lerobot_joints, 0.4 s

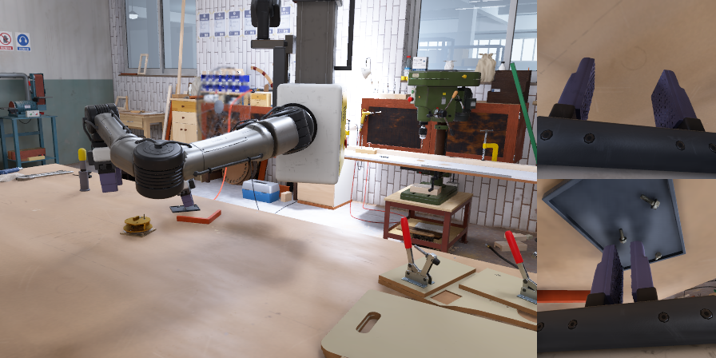R joints 70 43 -93 74 85 -85 16, 546 -338 30, -25 -7 -97, 28 -96 0, 12. L joints 73 58 -63 106 89 -106 66, 489 331 267, -8 -3 -100, -34 94 0, 60. Torso joints 315. Base. Camera -161 1422 557, 20 -95 -22, -98 -21 1
{"right_j1.pos": 70.5, "right_j2.pos": 43.1, "right_j3.pos": -93.4, "right_j4.pos": 74.3, "right_j5.pos": 84.8, "right_j6.pos": -84.5, "right_j7.pos": 16.3, "right_grip.pos": 13, "left_j1.pos": 72.8, "left_j2.pos": 58.0, "left_j3.pos": -62.7, "left_j4.pos": 105.6, "left_j5.pos": 89.3, "left_j6.pos": -106.3, "left_j7.pos": 66.0, "left_grip.pos": 63, "t1.pos": 314.6, "forward.pos": 0.0, "left.pos": 0.0, "turn_left.pos": 0.0}

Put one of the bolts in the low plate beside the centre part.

{"right_j1.pos": 69.8, "right_j2.pos": 44.9, "right_j3.pos": -91.0, "right_j4.pos": 77.2, "right_j5.pos": 80.8, "right_j6.pos": -76.1, "right_j7.pos": 17.6, "right_grip.pos": 17, "left_j1.pos": 72.8, "left_j2.pos": 58.0, "left_j3.pos": -62.7, "left_j4.pos": 105.7, "left_j5.pos": 89.3, "left_j6.pos": -106.3, "left_j7.pos": 66.0, "left_grip.pos": 63, "t1.pos": 314.6, "forward.pos": 0.0, "left.pos": 0.1, "turn_left.pos": 0.0}
